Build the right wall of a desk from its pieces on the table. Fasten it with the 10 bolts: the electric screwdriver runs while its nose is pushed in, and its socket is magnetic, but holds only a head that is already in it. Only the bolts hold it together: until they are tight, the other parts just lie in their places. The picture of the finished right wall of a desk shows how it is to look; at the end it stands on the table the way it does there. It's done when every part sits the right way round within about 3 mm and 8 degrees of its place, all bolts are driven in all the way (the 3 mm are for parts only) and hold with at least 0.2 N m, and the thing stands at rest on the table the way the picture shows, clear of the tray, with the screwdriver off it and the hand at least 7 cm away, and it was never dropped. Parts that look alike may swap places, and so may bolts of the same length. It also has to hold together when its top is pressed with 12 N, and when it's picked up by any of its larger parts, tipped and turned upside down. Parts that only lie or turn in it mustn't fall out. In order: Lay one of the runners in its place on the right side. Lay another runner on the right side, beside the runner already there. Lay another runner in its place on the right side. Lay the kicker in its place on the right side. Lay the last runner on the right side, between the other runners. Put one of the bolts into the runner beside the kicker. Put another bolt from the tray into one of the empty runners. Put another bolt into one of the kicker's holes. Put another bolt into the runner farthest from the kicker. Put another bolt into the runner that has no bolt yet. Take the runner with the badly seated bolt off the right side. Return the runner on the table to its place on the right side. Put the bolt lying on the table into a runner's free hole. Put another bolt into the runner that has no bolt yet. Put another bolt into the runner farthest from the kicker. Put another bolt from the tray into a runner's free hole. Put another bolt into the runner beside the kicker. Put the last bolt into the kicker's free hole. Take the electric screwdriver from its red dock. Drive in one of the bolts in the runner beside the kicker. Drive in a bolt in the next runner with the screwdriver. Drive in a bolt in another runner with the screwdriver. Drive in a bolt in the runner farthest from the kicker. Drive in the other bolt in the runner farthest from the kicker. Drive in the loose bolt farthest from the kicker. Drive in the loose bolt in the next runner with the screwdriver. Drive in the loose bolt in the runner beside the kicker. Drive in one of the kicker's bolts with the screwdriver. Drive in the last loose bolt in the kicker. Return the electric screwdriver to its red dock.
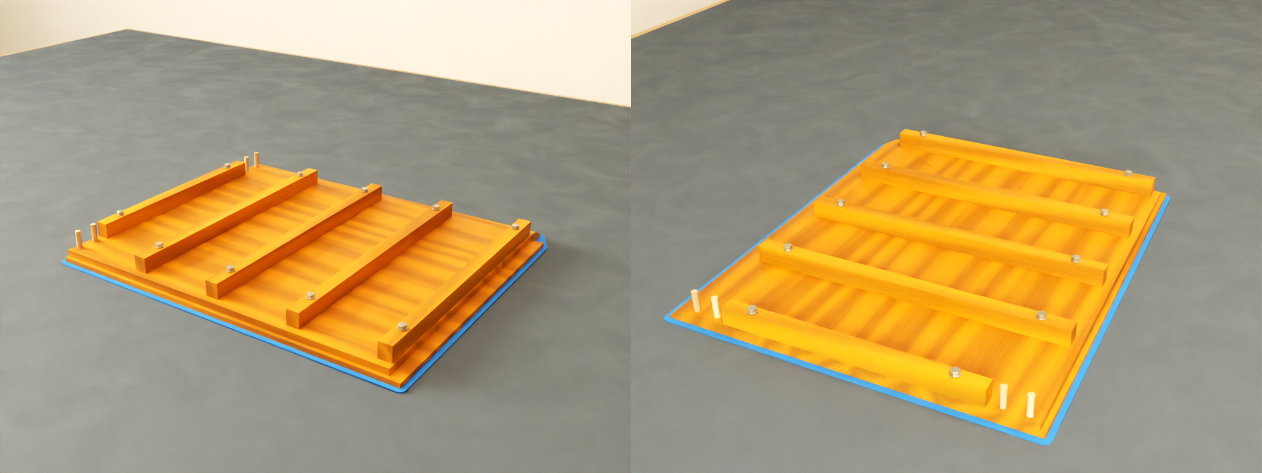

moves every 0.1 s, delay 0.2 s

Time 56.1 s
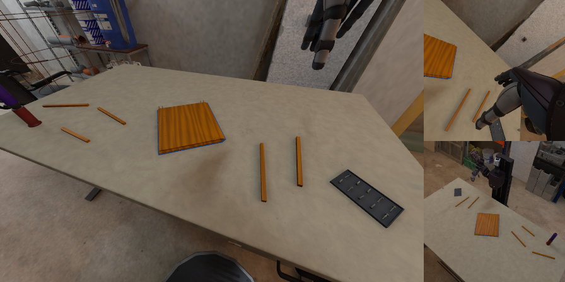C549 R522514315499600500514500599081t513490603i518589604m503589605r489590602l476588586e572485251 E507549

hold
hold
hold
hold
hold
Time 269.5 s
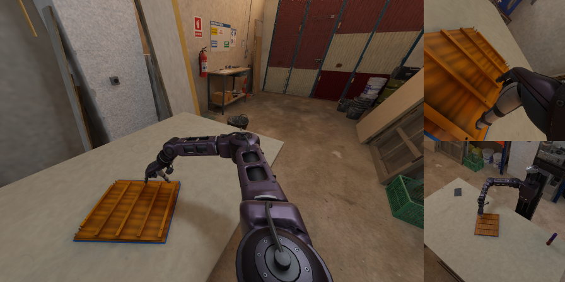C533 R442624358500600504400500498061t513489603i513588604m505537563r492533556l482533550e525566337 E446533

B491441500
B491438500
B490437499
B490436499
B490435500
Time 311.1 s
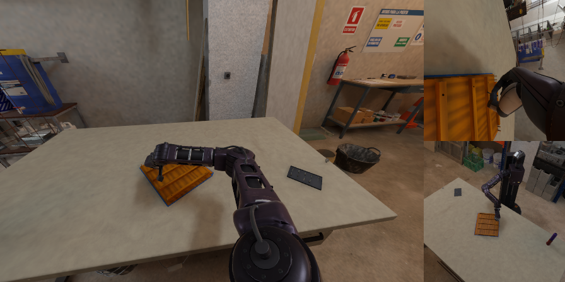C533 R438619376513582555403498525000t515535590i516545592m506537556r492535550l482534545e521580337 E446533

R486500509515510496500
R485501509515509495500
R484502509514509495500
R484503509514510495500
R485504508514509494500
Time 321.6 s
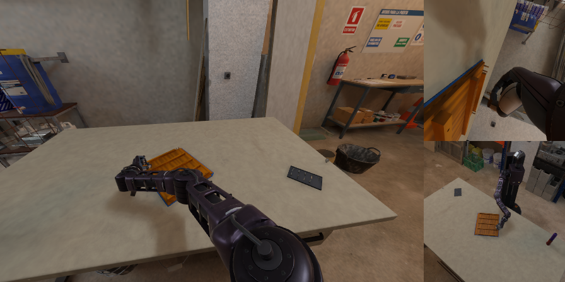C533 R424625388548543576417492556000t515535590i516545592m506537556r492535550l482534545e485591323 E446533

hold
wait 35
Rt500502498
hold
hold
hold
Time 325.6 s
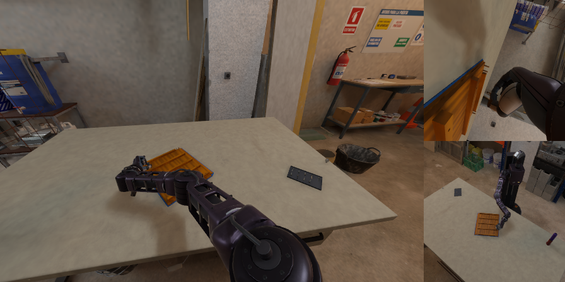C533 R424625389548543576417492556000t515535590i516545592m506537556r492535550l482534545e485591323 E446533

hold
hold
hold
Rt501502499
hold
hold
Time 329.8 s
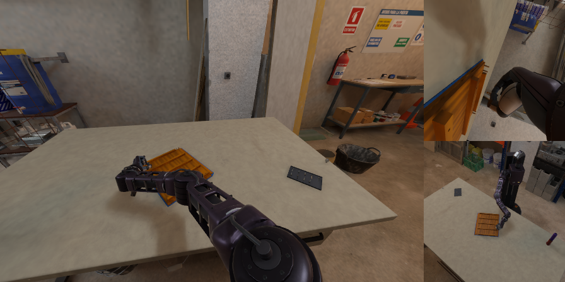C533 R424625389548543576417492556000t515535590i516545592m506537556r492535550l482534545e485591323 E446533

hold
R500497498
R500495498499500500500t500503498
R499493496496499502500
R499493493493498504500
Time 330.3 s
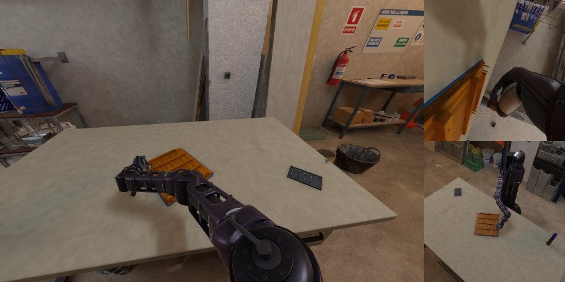C533 R424624388548544576417493556000t515535590i516545592m506537556r492535550l482534545e485590323 E446533

R499494490491498506500
R498494487488497507500
R497495485485496508500
R497497484484496509500
R497498484484497509500
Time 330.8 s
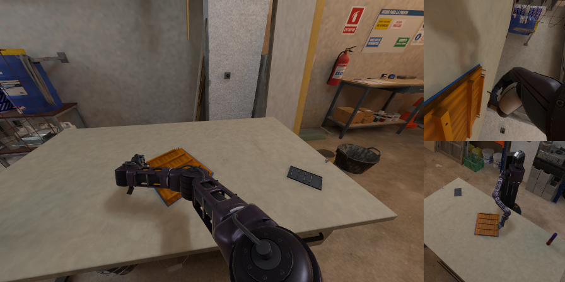C533 R422622383538563568415494553000t515535590i516545592m506537556r492535550l482534545e491589327 E446533

R497498484484497508500
R497499485484496508500
R497501484484496508500
R498501484483497508500
R498501485483497508500
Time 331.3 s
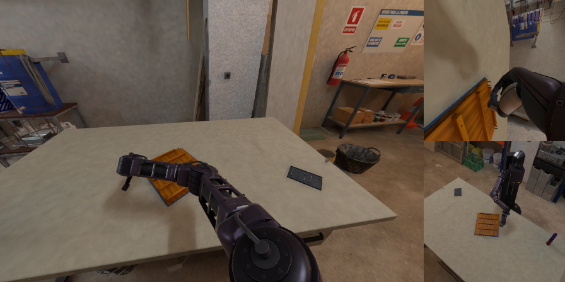C533 R420623375523583550413495549000t515535590i516545592m506537556r492535550l482534545e497589329 E446533

R498501485483497508500
R497500484484497508500e507499503
R496500484483497508500
R496500484483497507500
R496501484483497507500
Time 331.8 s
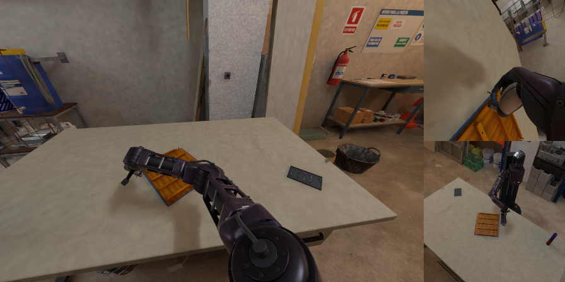C533 R418624366508597522411497545000t515535590i516545592m506537556r492535550l482534545e500590330 E446533

R496502483483497507500
R497502483483497507500t501503499
R497502484483497506500
R497505486485497505500
R497508488487498505500
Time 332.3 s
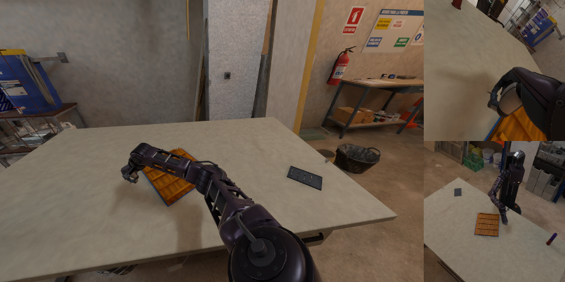C533 R415625356494599491409499541000t515535590i516545592m506537556r492535550l482534545e502592330 E446533

R498513490490499504500
R499518492494499503500
R500520495497499501500
R499519497
R499515498
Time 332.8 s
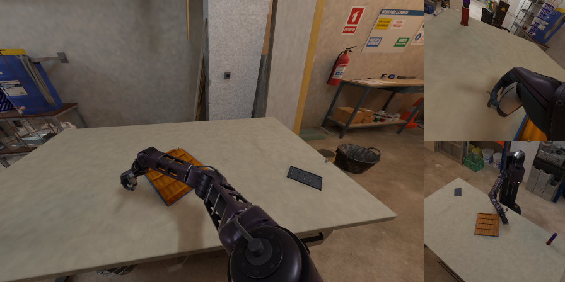C533 R414632351488595472407499538000t515535590i516545592m506537556r492535550l482534545e501596327 E446533

R500511498
R500505498
R500501499
Rt501503498
Ri500498499
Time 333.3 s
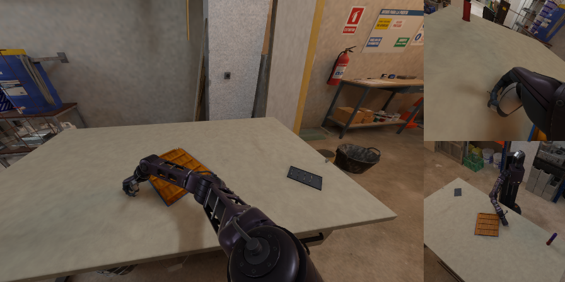C533 R413638350488595471407500538000t515535590i516545592m506537556r492535550l482534545e500598326 E446533

hold
hold
R500500499
R500501500
R500502500
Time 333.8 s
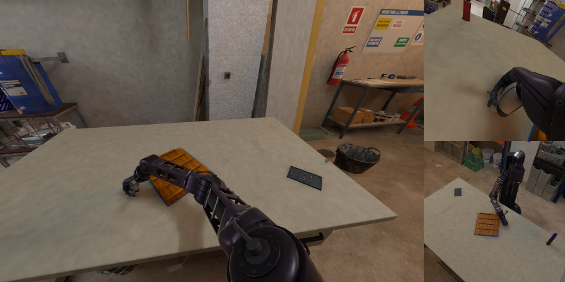C533 R413638350488595471407500538000t515535590i516545592m506537556r492535550l482534545e500598326 E446533

R500502500
R501502499
R501501499t499501500i500497499
Rt499501499
hold
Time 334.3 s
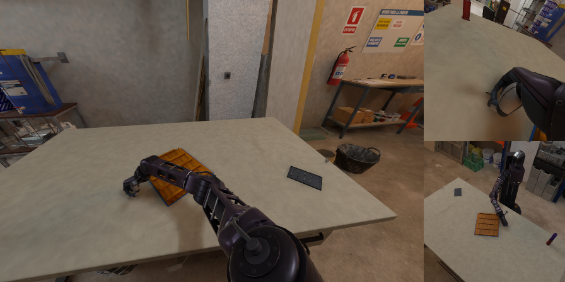C533 R413639351488595471407500538000t516536590i516544591m506537556r492535550l482534545e500599326 E446533

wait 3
Ri500499499r500500501
Rt500497500i500503500m500500502r500499502l501499502
Rt499492501i499508500m500498504r500499504l500499503
Rt500491502i499509501m499500506r500500503l500500503
Rt500493501i499509501r500500503l500500502
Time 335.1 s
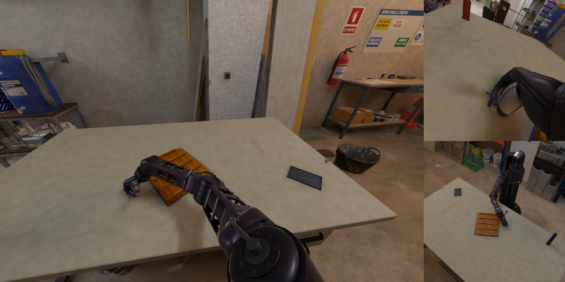C533 R413640351488595471407500538000t515535589i516544591m506537557r492535551l482534546e500599326 E446533

Ri499505501
Ri500501500l500500501
Rr500499501l500500501
Ri500499500
hold
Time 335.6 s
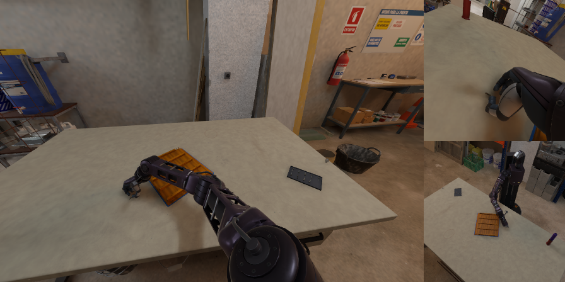C533 R413640351488595471407500538006t515526590i515553592m505537562r492533555l482533550e500599325 E446533

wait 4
R500498499
R500495500
R500489501
R500483500
R500480499
R502480502
R503485505
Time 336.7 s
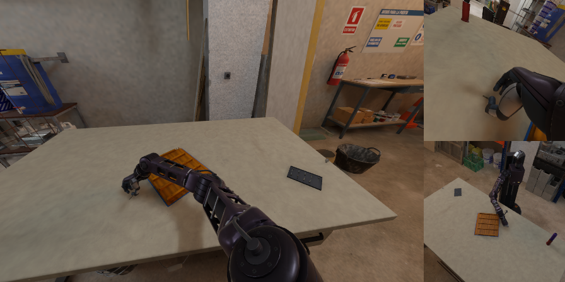C533 R413635351488595471407500538006t515526590i515553592m505537562r492533555l482533550e500596327 E446533

R503495507
R503505506
R502511503
R501513501
R501511500
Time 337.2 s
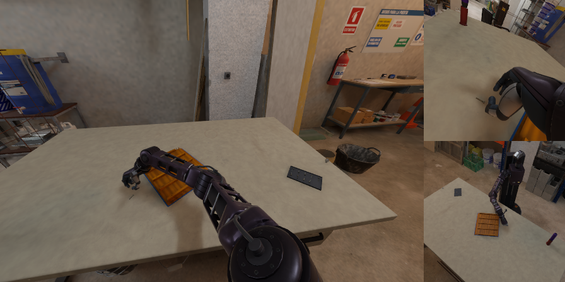C533 R415632354488595471407500538006t515526590i515553592m505537562r492533555l482533550e500595327 E446533

R501507499
hold
hold
hold
hold
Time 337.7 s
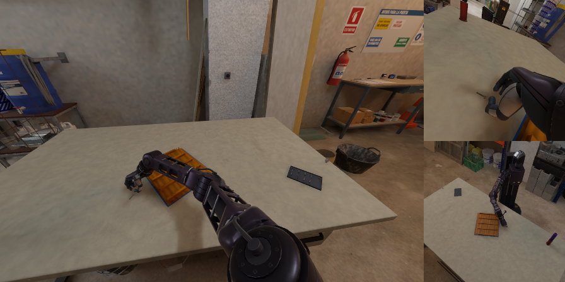C533 R415636355488595471407500538006t515526590i515553592m505537562r492533555l482533550e500596327 E446533

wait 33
R500500498
R500501497500501500500
R499502496
R500502496500502500500
R500502495
R500502495500502500500
R500502494
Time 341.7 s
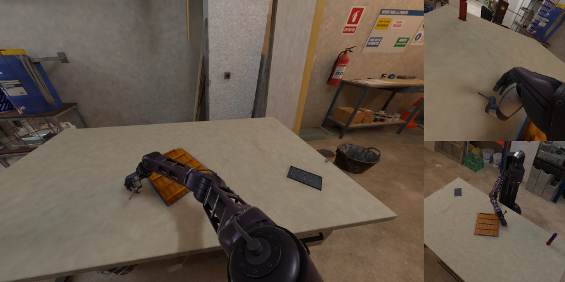C533 R415637354488595471408500540006t515526590i515553592m505537562r492533555l482533550e501598326 E446533

R500502494500501501500
R500502495500501501500
R500502497500501500500
R500502497
R500502497500501500500
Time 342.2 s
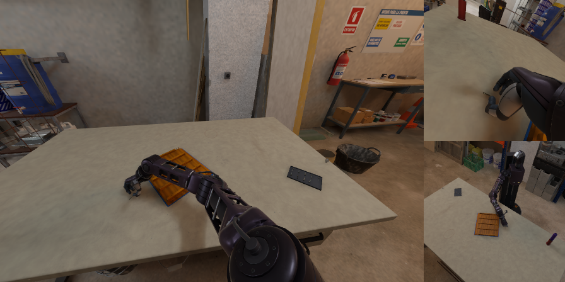C533 R414639351486595472409499542006t515526590i515553592m505537562r492533555l482533550e502599326 E446533

R500502498
R500501498
hold
hold
R500499499
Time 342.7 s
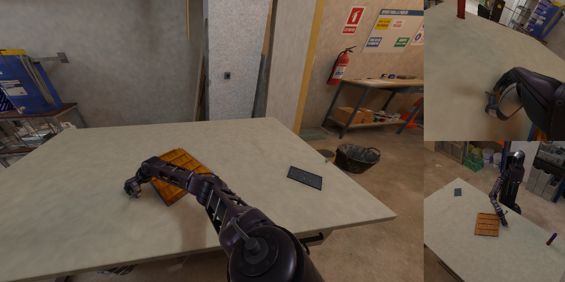C533 R414640351486595472410500543006t515526590i515553592m505537562r492533555l482533550e502600325 E446533

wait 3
R500500499
R500501499
R500501499
R500501499
Rt500503500i500496500
R500501499t500502499i500497499
Rt500504498i501495498m500500497r500500498l500500498
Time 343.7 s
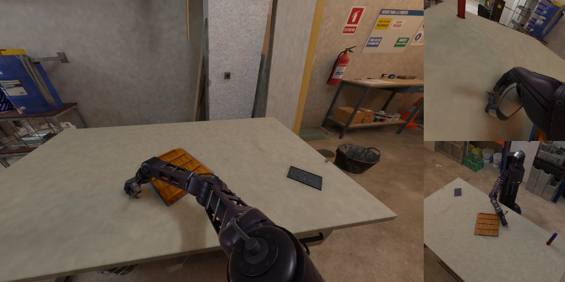C533 R414640351486595472410499543006t515527590i515553592m505537562r492533555l482533550e502600325 E446533

Rt500504498i501496498l501500498
Rr500500497
Rt500503500m500500497l501500498
Ri500498500r500500498
R500500499t500502500i500498500m501500497r500500498l500500498
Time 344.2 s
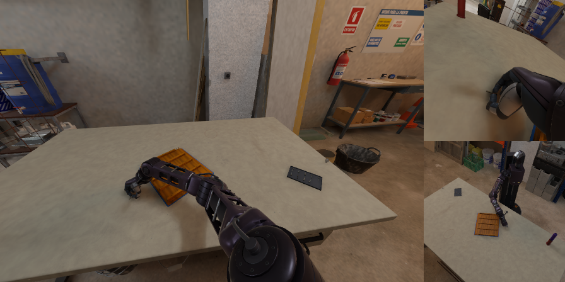C533 R414641351486595472410500543000t515531588i516548590m505536559r492533553l483533548e502600325 E446533

Rt500502500i500498500m501500497r500500498l500500498
Rt500503500i500498500r500500498
Ri500498500m500500498r500500498l500500498
R500501499i500497500m500501498r500501498
Rt500503499l500501498
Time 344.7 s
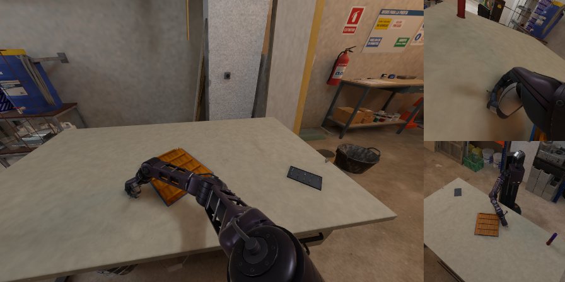C533 R414641351486595472410499543000t515533589i516546590m506537555r492533550l482533545e502600325 E446533

Ri501497499r500501499
Rr500501499
Rl500501500
Rr499501499
Re496509493
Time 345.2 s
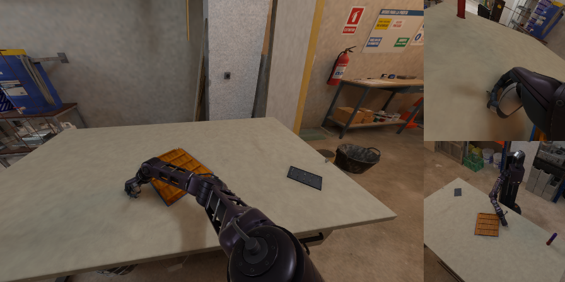C533 R414641351486595472410499543000t515534589i517545590m506538553r492535548l482535543e502600325 E446533

R500500499i500498499
R500498498t500502500r500501500
R500495498m500500501
R500492499r500500501l500499501
R500490499i500498499
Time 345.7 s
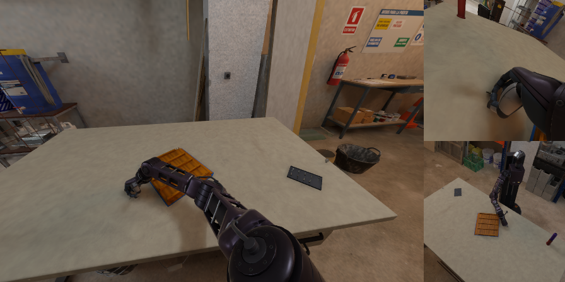C533 R414640350486595472410500543000t515534589i516545591m506538553r491536548l482535543e501602324 E446533

R500489499m500500501
R500491499r500500501
R500495499m500500501l501500501
hold
Rm500500501
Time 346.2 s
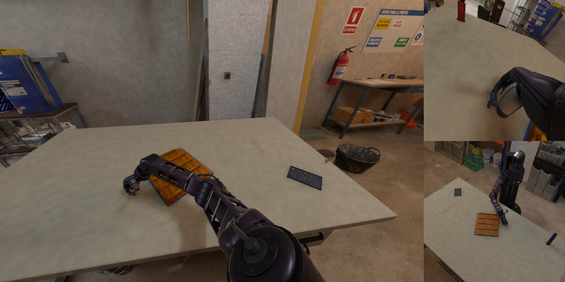C533 R414636351486595472410499543000t515534589i516545591m506537555r491535549l482534544e501601324 E446533

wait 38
R500498498
R500494498
R501490499
R501485500502500499500
R501482501504500498500
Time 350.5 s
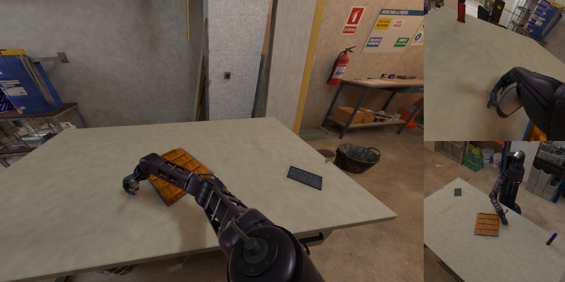C533 R414634350486595472410499543000t515534589i516545591m506537556r491535549l482534545e502600325 E446533

R502480504506501497500
R503483508509501495500
R504487511512501493500
R504491513514501492500
R503493514516501492500
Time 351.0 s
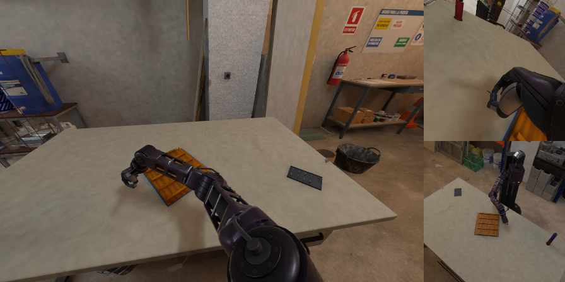C533 R416626355493599485410501544000t515534589i516545591m506537556r491535549l482534545e501596328 E446533

R503494515516502491500
R503494514516502491500
R503495514516501491500
R503496513516501491500
R504497513516502491500
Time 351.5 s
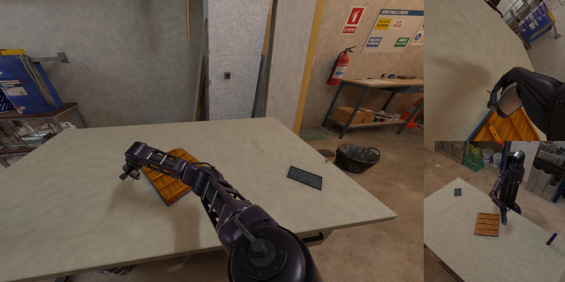C533 R418623365511598517412502547000t515534589i516545591m506537556r491535549l482534545e498591329 E446533

R504498512516502490500
R503498512516501490500
R502498512516501491500
R502498512515501491500
R502498513515501490500
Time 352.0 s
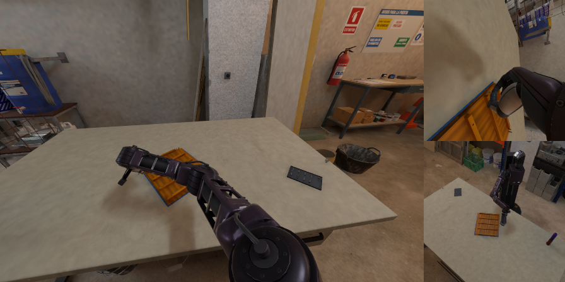C533 R421622373529585543414503550000t515534589i516545591m506537556r491535549l482534545e494589328 E446533

R502499513516501490500
R503499512516501490500
R503499512515501490500
R502500512515501490500
R502501511515501490500
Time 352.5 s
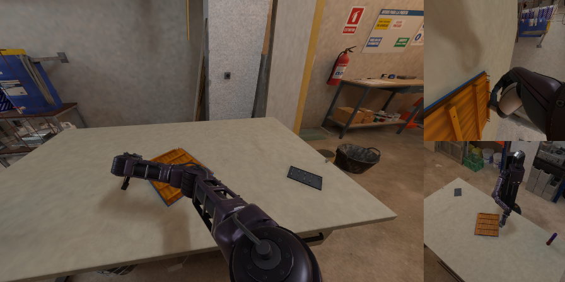C533 R422621381543566562415505553000t515534589i516545591m506537556r491535549l482534545e489588326 E446533

R502503512515501490500
R503503511513500491500
R502504508510500493500
R502504505508500495500
R501504502505500497500
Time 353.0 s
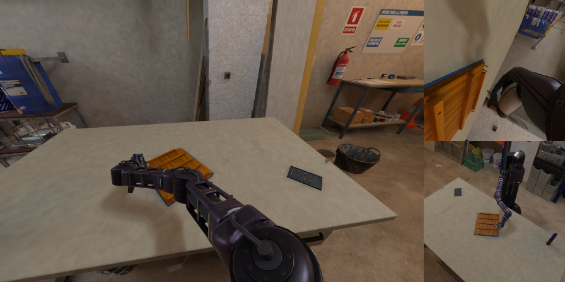C533 R424622388553541574417506556000t515534589i516545591m506537556r491535549l482534545e483589323 E446533

R501503500502500498500
hold
hold
hold
hold
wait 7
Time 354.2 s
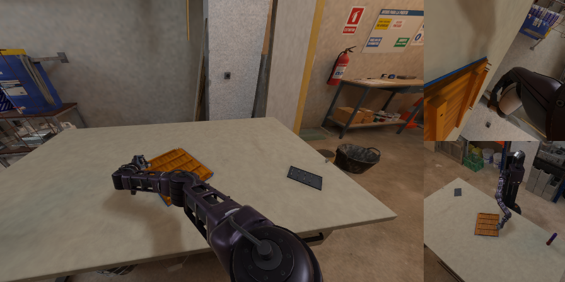C533 R424623389554536576417507556000t515534589i516545591m506537556r491535549l482534545e482590321 E446533

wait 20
Rt501502500
hold
hold
Ri500498499
hold
hold
hold
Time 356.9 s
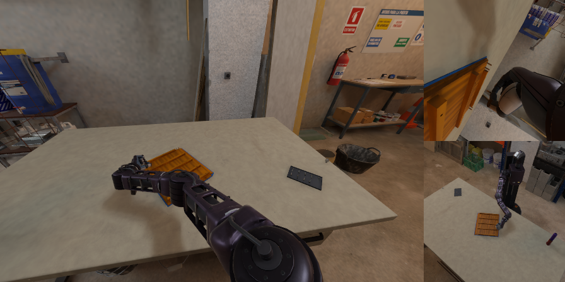C533 R424623389554536576417507556000t516534590i516545591m506537556r491535549l482534545e482590321 E446533

hold
hold
hold
hold
Rt500502499
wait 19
Rt499502499
hold
hold
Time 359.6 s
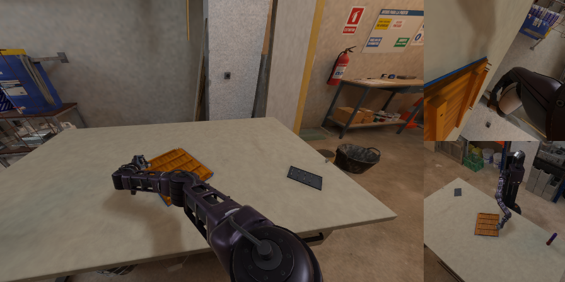C533 R424623389554536576417507556000t516535590i516545591m506537556r491535549l482534545e482590321 E446533

hold
hold
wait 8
R500499499501500500500
R500502499502500499500
R499504499502500499500
